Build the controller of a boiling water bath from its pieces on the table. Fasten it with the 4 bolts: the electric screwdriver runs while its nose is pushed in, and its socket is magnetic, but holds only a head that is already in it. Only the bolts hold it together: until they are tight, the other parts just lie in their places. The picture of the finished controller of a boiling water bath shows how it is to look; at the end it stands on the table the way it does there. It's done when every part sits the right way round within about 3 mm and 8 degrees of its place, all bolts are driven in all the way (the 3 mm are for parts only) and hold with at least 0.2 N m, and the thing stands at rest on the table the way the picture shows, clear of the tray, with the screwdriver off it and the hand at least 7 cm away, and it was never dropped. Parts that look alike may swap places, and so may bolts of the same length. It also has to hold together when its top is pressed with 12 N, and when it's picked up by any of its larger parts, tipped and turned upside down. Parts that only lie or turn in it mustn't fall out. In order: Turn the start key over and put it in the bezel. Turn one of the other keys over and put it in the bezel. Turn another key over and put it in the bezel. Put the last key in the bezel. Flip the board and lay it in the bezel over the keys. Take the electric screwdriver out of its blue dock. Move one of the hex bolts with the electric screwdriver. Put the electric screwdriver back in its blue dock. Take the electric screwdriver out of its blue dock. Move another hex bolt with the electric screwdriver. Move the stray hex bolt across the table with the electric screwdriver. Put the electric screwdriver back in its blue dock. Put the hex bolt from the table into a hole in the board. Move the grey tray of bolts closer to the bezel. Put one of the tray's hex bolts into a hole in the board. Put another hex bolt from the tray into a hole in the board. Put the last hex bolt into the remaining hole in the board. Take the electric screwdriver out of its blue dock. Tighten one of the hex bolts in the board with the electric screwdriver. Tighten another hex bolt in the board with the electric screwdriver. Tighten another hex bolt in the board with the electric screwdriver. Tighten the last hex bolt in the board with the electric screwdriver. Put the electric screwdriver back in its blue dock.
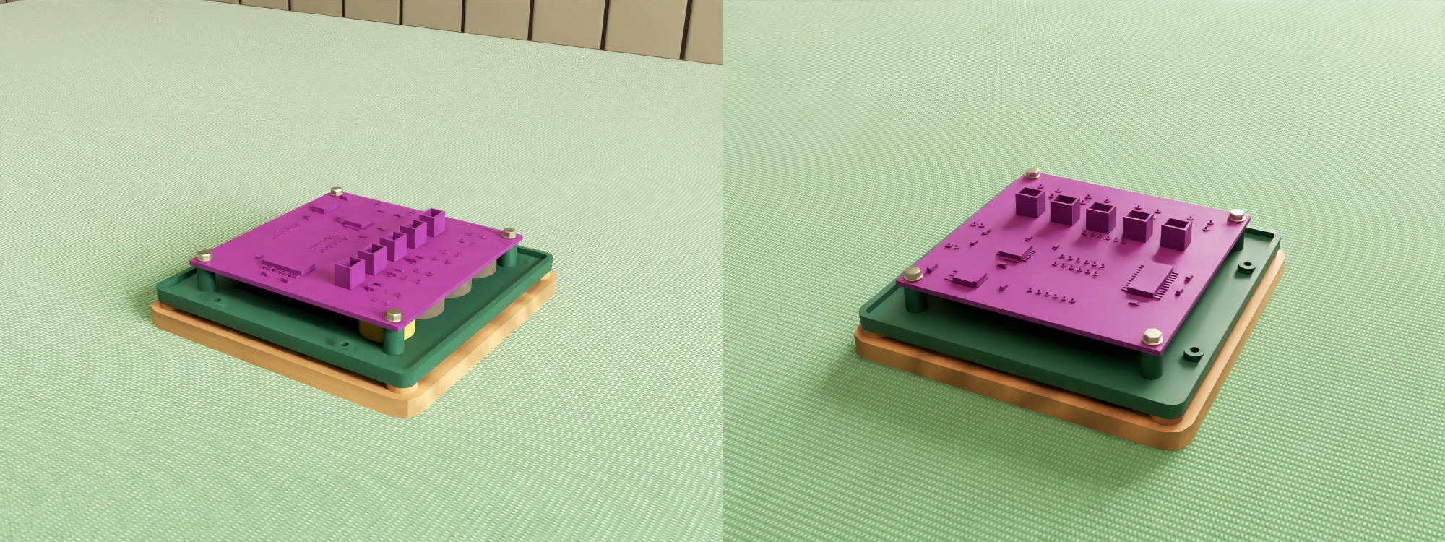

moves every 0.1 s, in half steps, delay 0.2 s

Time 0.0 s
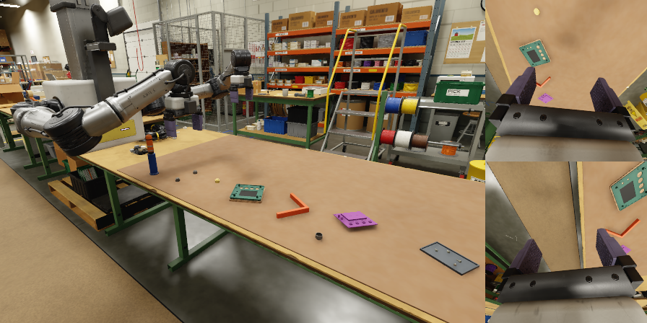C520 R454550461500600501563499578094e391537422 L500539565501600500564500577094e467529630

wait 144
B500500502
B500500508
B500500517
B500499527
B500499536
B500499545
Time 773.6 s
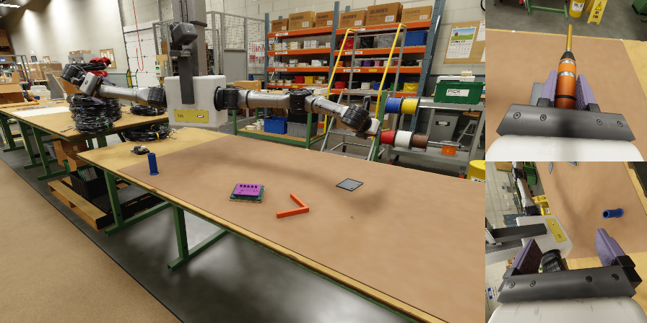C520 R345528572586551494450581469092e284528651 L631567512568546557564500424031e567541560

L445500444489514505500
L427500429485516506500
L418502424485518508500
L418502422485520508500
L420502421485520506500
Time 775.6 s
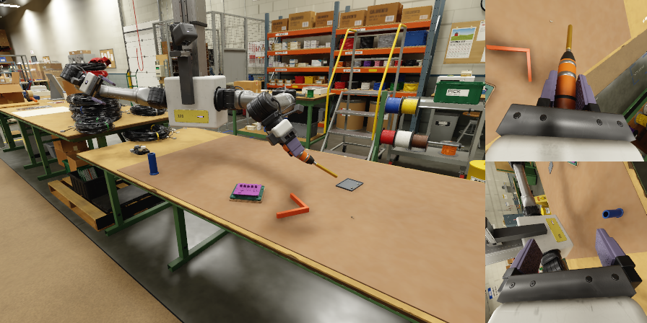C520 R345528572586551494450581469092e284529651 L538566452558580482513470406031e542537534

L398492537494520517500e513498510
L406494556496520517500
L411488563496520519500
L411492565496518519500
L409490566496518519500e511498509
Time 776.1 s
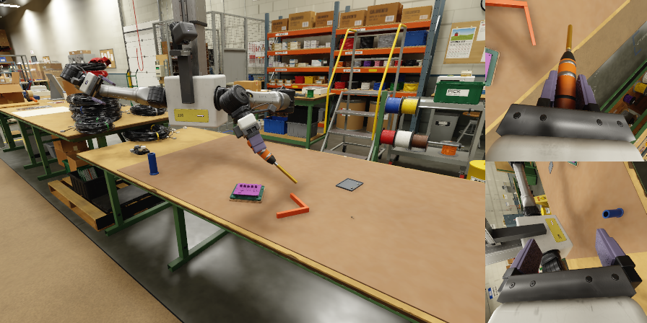C520 R345528572586551494450581469092e284528651 L510564459539586467501464407031e545537536

L409490566496520517500
L412490569498518516500
L413490575502516516500
L417492579504516514500e491494495
Re500504500 L421494580506516513500
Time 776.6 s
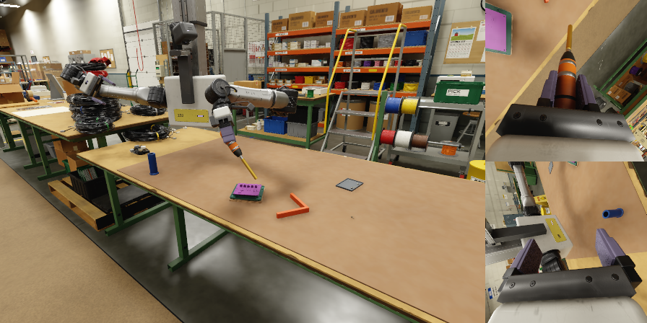C520 R345528572586550494450581469092e284528651 L485562478518590459491460409031e545537537

L424492584506516513500
L422490582506516513500
L422496582506516513500
L420492585506516513500
L420492583505516511500
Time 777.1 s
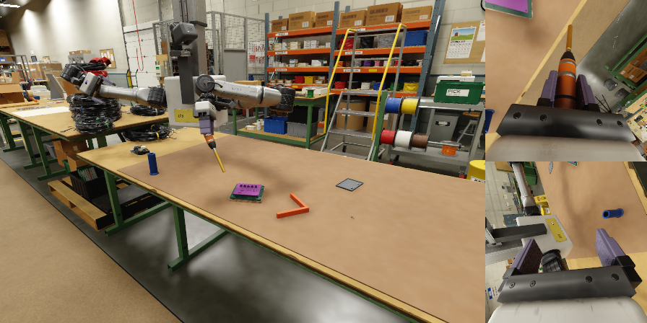C520 R345528572586551494450581469092e284528651 L463560500500592462482463409031e540535533

L417492581505516511500
L417494579507516511500
L417494577511516511500
L415496575513516508500
L413496575513516506500
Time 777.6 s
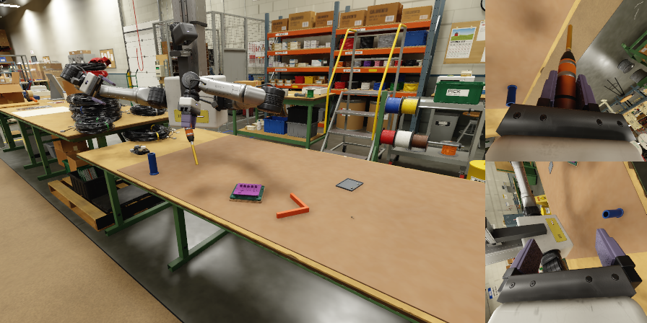C520 R345528572586550494450581469092e284528651 L440559522485594469472466410031e524534525

L413496575513516506500
L415496575513516508500e411492483
L417496577513516508500
L417498577511516507500
L415500579515516506500
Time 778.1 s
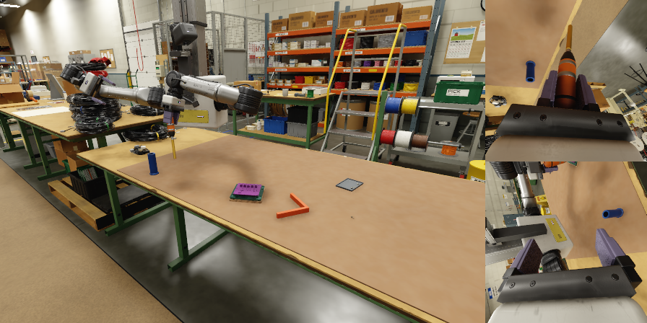C520 R345529572586551494450581469092e284529651 L417558543474595484461474412031e499532519

L417504581518518502500
L421504580520520498500
L421504580520520498500
L425504578522520497500
L431504573522520497500
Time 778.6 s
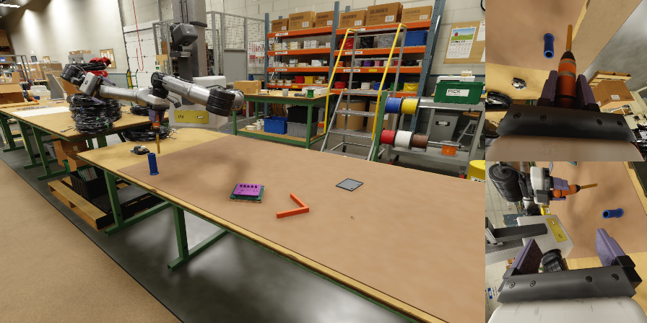C520 R345528572586551494450581469092e284529651 L394559565472596504447488416031e470534520

L446502555516516498500
L470504532
L487504512
hold
hold
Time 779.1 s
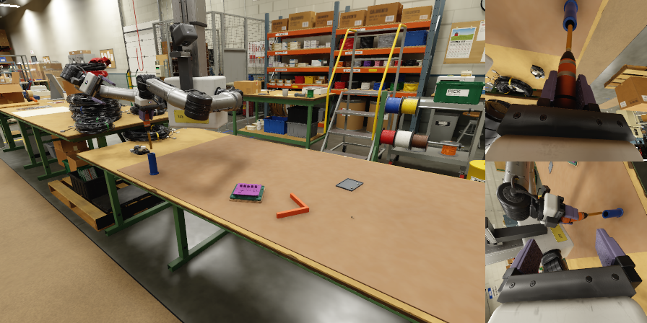C520 R345528572586551494450581469092e284529651 L380560580476595519436499423031e455538524

hold
hold
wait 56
L500504500
L498514500
L498526500
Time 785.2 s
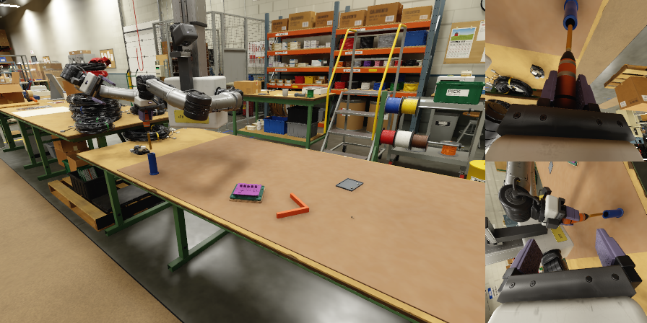C520 R345528572586550494450581469092e284529651 L380561580475595519436499423031e455538524

L498536500
L498546500
L498556500
L498560500
L500562498
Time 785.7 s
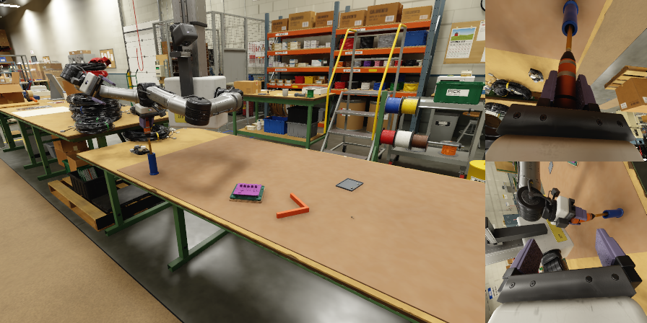C520 R345528572586550494450581469092e284529651 L379572580475595519436499423031e455545524

L500564498
L500564500
L500552500
L502536500
L502522500
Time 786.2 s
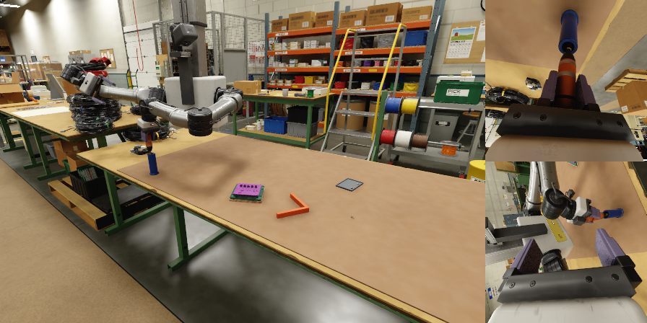C520 R345528572586551494450581469092e284529651 L379590580475595519436499423031e457556524

L502516500
L500518500
hold
hold
hold
hold
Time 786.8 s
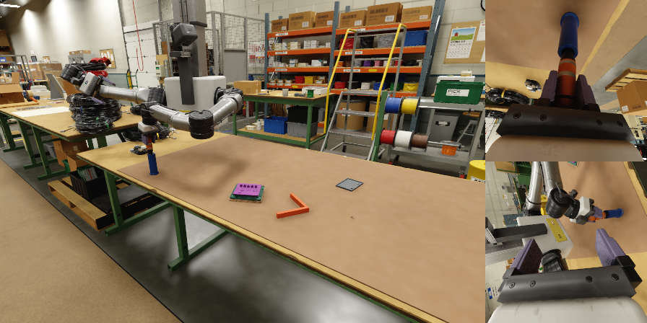C520 R345528572586550494450581469092e284529651 L379590580475595520436499423031e458557524

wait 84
L502516502
L502512502
L502508502
L504504501
L504502501
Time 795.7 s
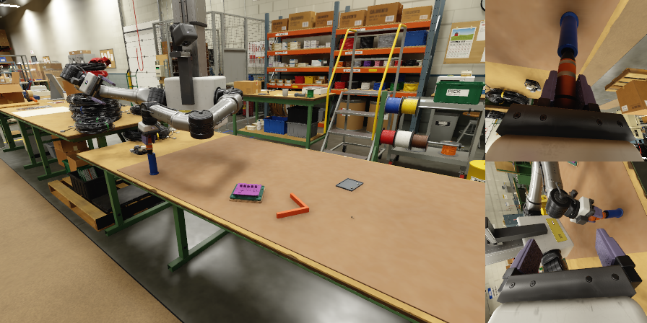C520 R345528572586551494450581469092e284529651 L379590580474595520436499423031e458557524

hold
hold
hold
hold
hold
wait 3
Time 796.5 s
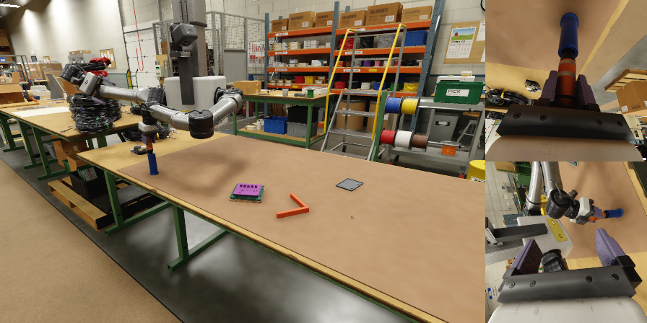C520 R345528572586551494450581469092e284529651 L380591580475595519436499423031e458557524

hold
hold
hold
hold
hold
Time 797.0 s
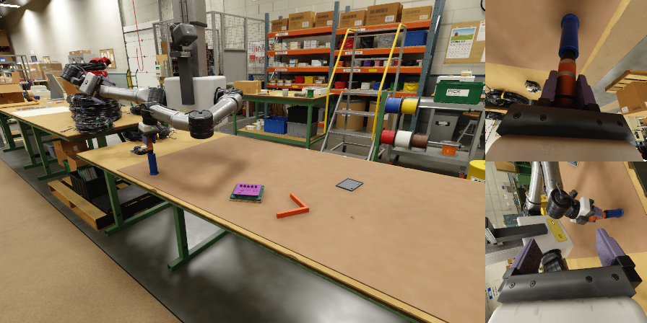C520 R345528572586550494450581469092e284529651 L380591580475595519436499423031e457557524

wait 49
L500500500500500500515
L500500500500500500505
hold
hold
hold
hold
hold
